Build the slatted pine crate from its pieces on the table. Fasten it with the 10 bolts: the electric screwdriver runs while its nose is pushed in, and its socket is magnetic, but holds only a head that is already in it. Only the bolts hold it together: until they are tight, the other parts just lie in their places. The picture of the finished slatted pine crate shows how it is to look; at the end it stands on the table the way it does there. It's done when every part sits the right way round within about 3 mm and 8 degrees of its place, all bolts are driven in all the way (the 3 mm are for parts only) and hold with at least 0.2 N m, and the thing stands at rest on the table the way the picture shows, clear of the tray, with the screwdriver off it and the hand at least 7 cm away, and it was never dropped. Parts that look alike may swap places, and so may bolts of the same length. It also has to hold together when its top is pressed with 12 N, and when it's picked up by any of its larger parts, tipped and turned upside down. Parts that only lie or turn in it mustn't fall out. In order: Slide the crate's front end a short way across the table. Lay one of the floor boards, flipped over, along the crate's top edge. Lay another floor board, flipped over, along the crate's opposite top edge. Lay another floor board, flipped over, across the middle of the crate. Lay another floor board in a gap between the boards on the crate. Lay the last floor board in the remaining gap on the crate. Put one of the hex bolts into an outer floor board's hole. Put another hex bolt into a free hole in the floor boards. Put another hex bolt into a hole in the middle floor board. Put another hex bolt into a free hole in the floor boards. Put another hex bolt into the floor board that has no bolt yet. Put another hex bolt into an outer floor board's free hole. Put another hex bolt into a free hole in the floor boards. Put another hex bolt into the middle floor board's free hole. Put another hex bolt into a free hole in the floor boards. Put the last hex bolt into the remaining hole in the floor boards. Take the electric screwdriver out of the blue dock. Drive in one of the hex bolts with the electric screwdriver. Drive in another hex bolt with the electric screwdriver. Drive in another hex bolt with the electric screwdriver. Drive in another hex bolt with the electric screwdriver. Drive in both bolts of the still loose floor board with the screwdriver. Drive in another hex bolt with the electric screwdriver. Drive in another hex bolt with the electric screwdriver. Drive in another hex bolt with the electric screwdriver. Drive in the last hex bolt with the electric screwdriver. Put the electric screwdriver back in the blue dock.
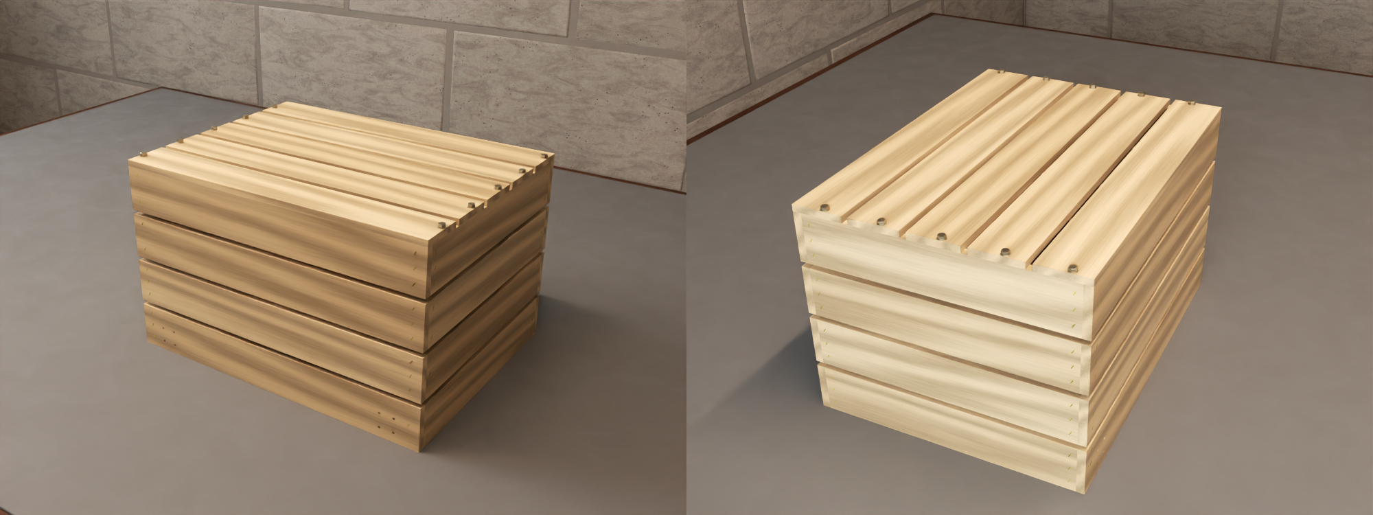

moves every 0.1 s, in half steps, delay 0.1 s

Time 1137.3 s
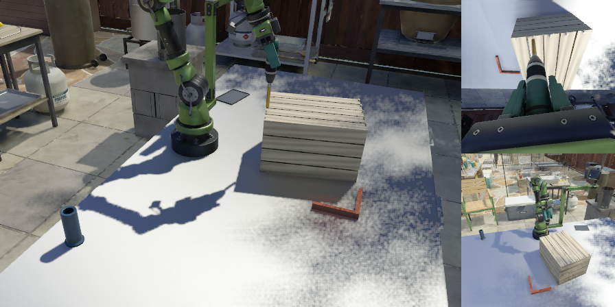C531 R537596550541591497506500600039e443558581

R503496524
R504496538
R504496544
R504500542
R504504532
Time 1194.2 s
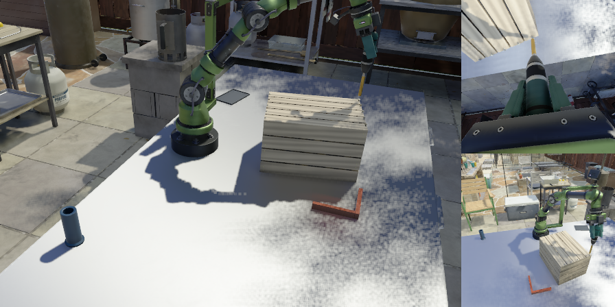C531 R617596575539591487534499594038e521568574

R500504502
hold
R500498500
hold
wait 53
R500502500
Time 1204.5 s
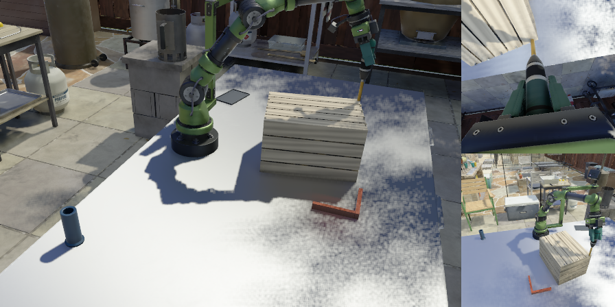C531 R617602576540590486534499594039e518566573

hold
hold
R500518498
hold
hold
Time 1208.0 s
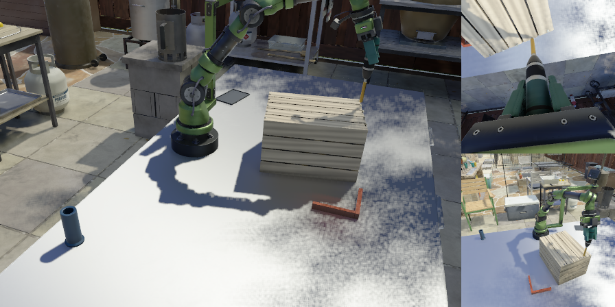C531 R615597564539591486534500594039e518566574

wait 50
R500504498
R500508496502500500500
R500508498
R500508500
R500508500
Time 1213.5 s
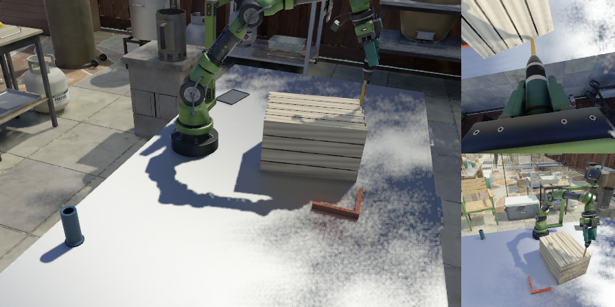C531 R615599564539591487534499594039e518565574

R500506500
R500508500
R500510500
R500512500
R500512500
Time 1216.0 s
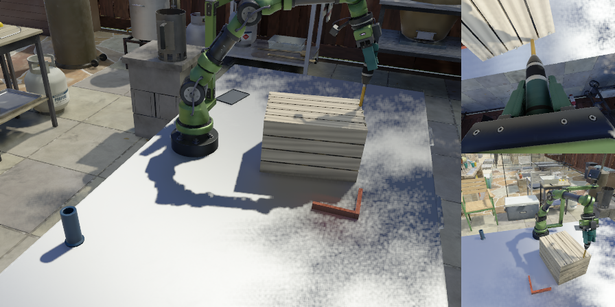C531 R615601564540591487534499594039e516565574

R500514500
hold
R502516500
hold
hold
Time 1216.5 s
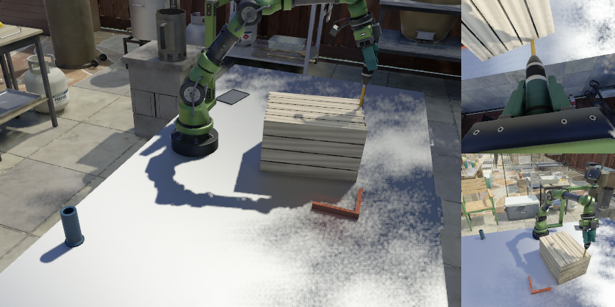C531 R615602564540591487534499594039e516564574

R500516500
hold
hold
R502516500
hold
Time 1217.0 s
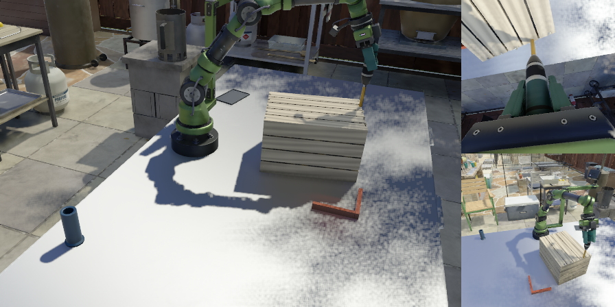C531 R615602564540591487534499594039e516564574

hold
hold
R500516500
hold
hold
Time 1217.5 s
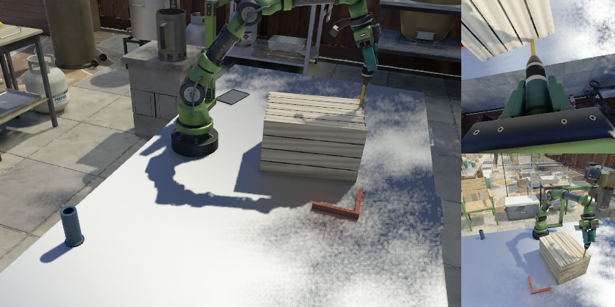C531 R615602564540591487533499594039e516564574

R502518500
hold
hold
hold
hold
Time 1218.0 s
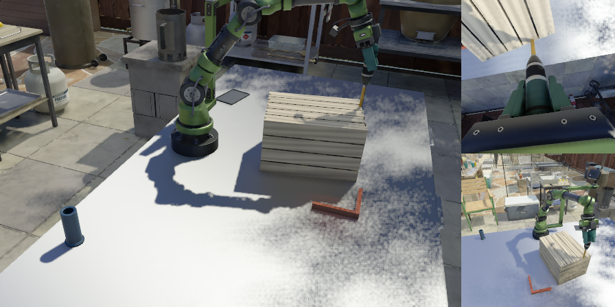C531 R615602564540591487534499594039e516564574

hold
hold
hold
hold
hold
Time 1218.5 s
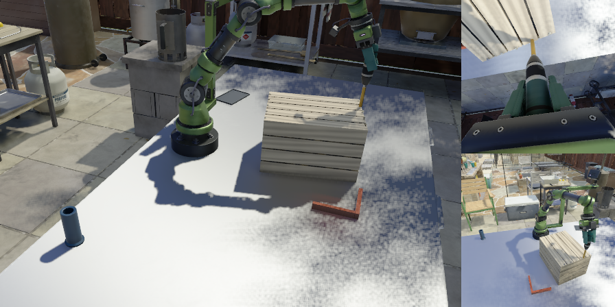C531 R615602564540591487534499594039e516564574

hold
Re503502510
hold
hold
hold
hold
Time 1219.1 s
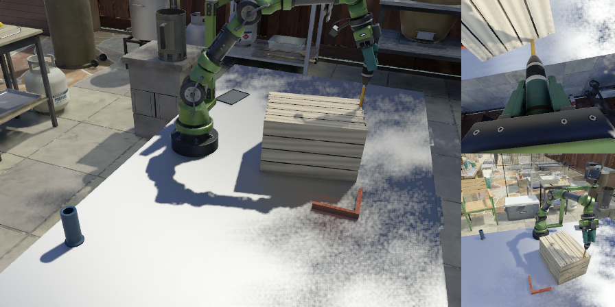C531 R615602564540591487534499594039e516564575

hold
R502510500
R500502500
R500492500
R500484500
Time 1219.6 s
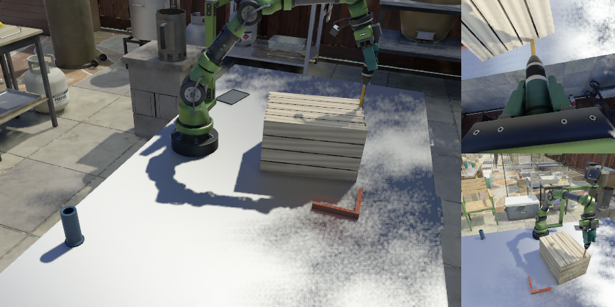C531 R615601564540591487534499594039e517565575

R498476500
R498470500
R498482494
R497494486
R494496470
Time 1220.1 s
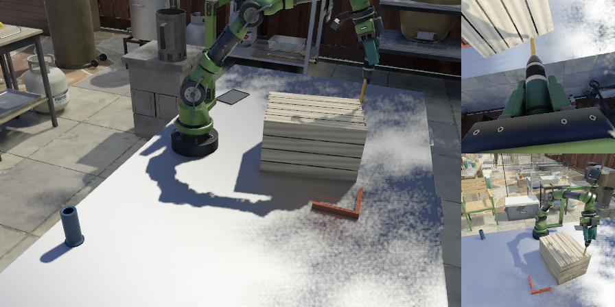C531 R615597563539591487534499594039e518566575

R494494458
R494494456
R494500460
R495502474
R497502486
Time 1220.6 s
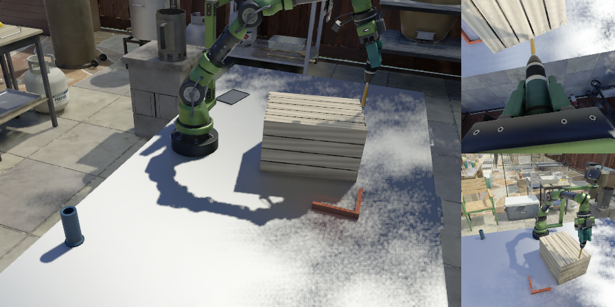C531 R614597553539591487534499594039e517565571

hold
R500500498
hold
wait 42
R498502500
R498506498502500498500
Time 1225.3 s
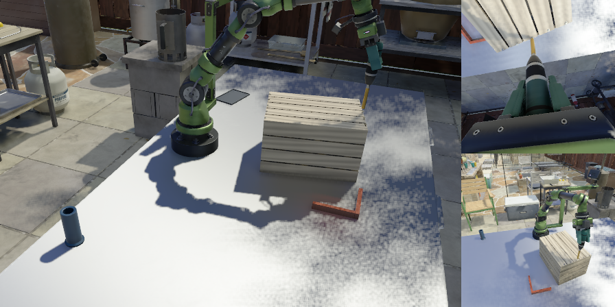C531 R614597552539591487534499594039e517565571

R500508498
R500508500
R500510500
R500510500
R500510500
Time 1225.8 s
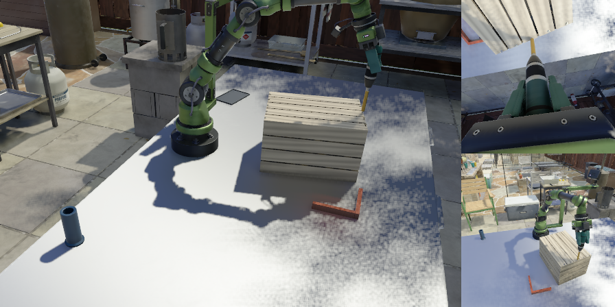C531 R614600552540591488534498594039e516564570

R500514500
hold
R502512500
R502514500
R502516500
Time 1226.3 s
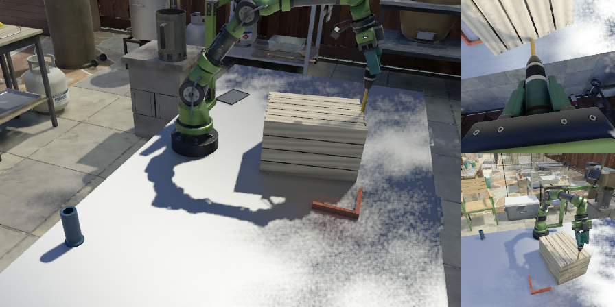C531 R613601552540591488534498594039e515564570

R502516500
hold
R502516498
hold
hold
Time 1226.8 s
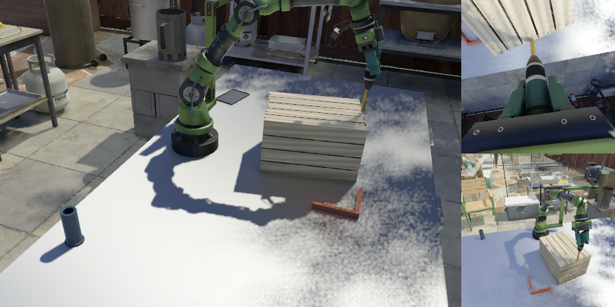C531 R613601552541591488534498594039e515564570

R502516500
hold
R502516500
hold
hold
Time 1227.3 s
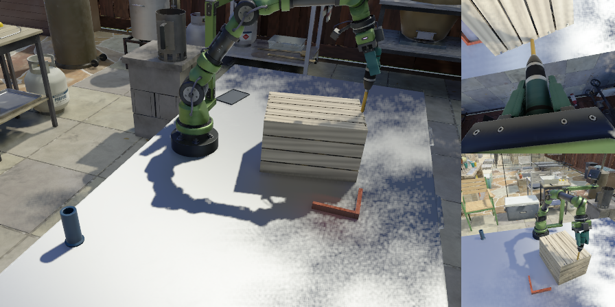C531 R613601552541591488534498594039e515564570

hold
R502516498
hold
R502516500
R502516500
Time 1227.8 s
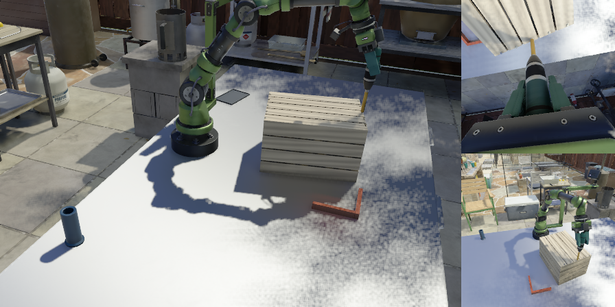C531 R613601552541591488534498594039e515564570

hold
hold
hold
hold
R502516500
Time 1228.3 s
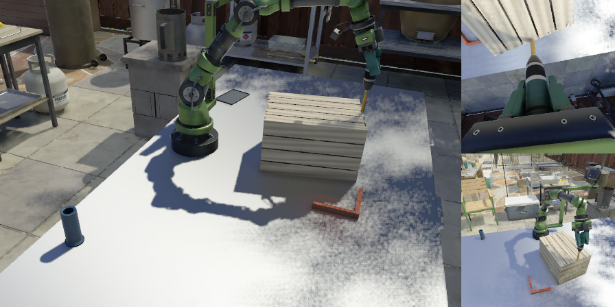C531 R613601552540591488534498594039e515564570

hold
hold
hold
hold
hold
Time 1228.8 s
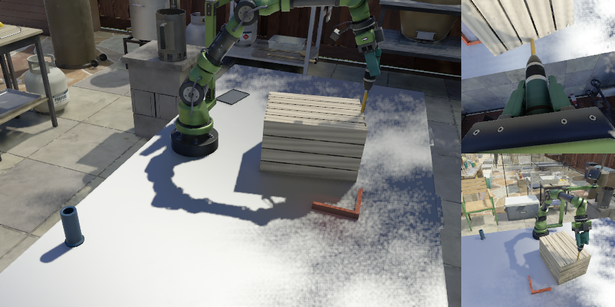C531 R613602552540591487534498594039e515564571

hold
R500516498
hold
hold
R502516500
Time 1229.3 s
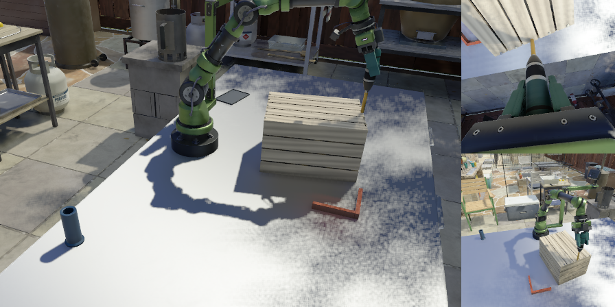C531 R613602552541590488534497594039e514563570

hold
hold
hold
hold
hold
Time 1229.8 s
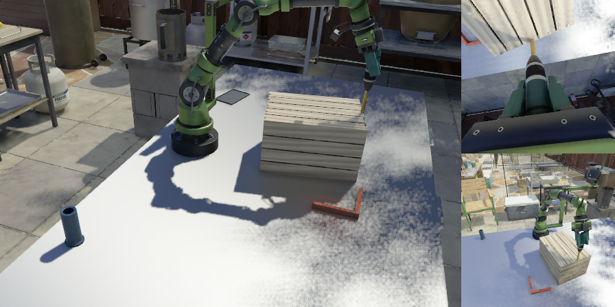C531 R613602552541591488534498594039e515564570

R502516500
hold
hold
hold
hold
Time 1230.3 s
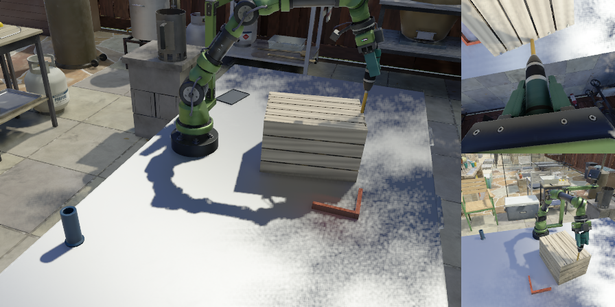C531 R613602552541591487534498594039e514564571

hold
hold
hold
hold
hold
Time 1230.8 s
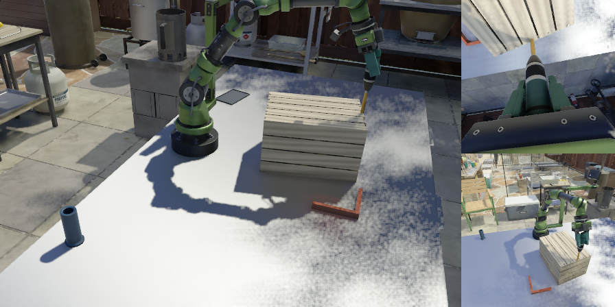C531 R613602552541591487534498594039e515564571

hold
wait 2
R500510500
R500500500
R500490500
R500484500
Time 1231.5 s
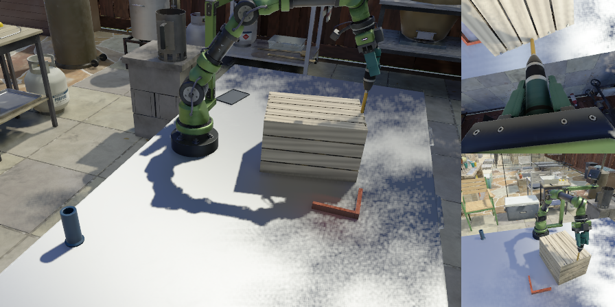C531 R613601552541591487534498594038e515564571

R500476500
R500470500
R500478494
R497492484
R494496470
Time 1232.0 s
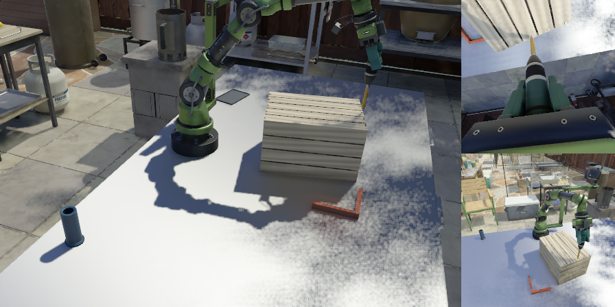C531 R613597550540591487534498594039e516565570

R490498461
R490498459
R492498462
R495500474
R497502486
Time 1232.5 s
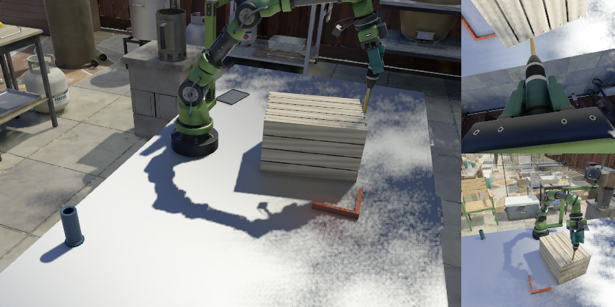C531 R612597541540591487534498594038e516565566

hold
hold
hold
hold
hold
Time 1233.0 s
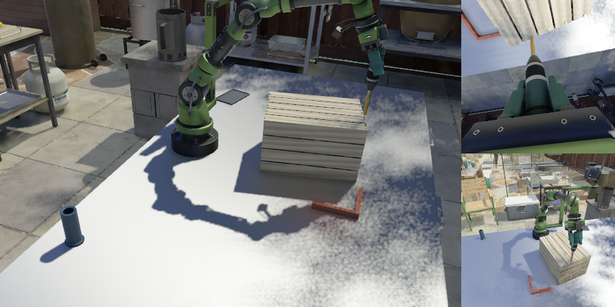C531 R611597540540591487534498594038e516565566

hold
hold
hold
hold
hold
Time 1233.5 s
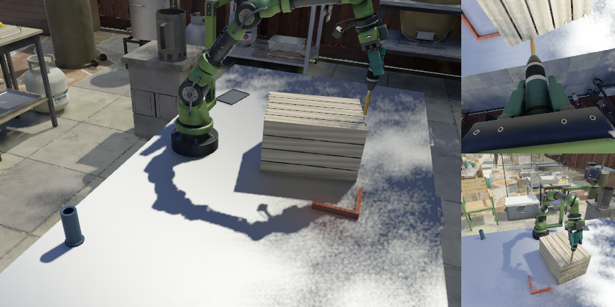C531 R611597540540591487534498594038e516565566

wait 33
R500500500
R500504500
R500510502
R500512502
R500512502
R500510500
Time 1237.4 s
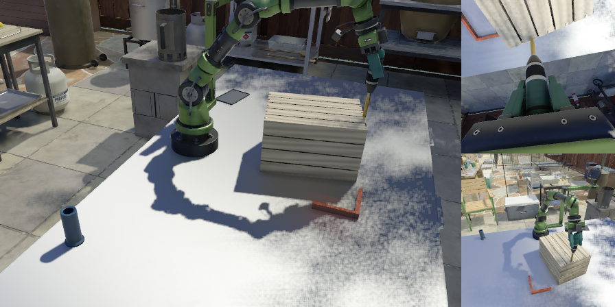C531 R611599540540591487534498594038e515564566

R500512500
R500512500
R500512500
R500510500
R500512500
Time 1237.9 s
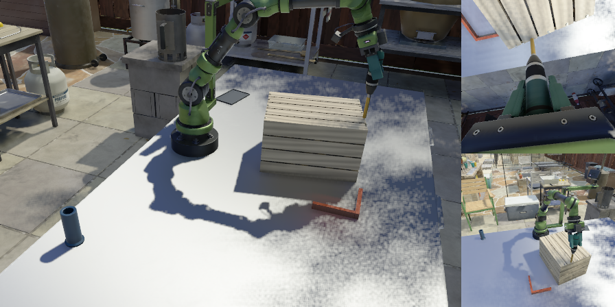C531 R611600540541590487534498594038e514564566

R500514500
R500514500
R500514500
R500514500
hold
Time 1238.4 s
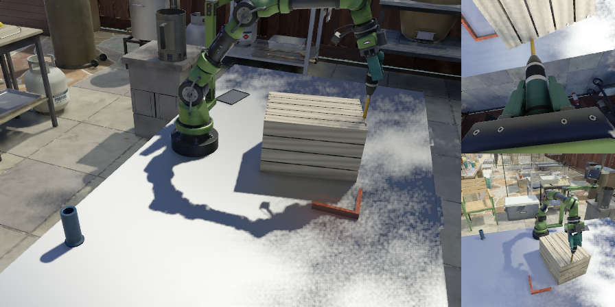C531 R611601540541590487534498594038e514564566

R502514500
R502516500
hold
R500516500
hold
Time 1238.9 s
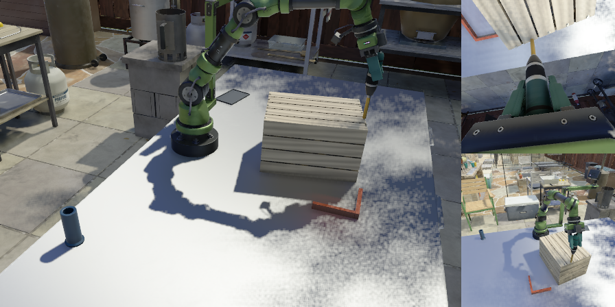C531 R611601540541590487534498594038e514564566

hold
hold
R500516500
hold
R502516500
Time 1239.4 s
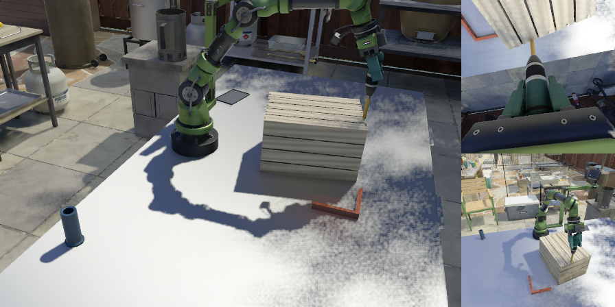C531 R611601540541590487534498594038e514564567

hold
R502518500
hold
hold
hold
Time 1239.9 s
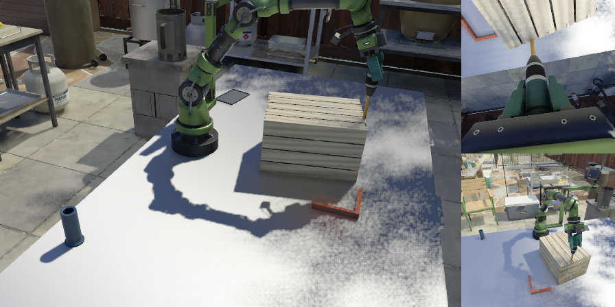C531 R611601540541590487534498594038e514564567

R500518500
hold
hold
hold
hold
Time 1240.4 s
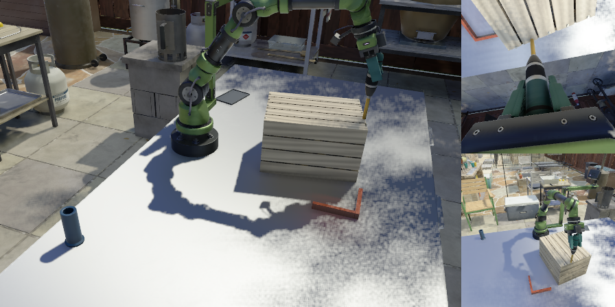C531 R611602540541590487534498594038e514564567

R502518500
hold
hold
R500518500
hold
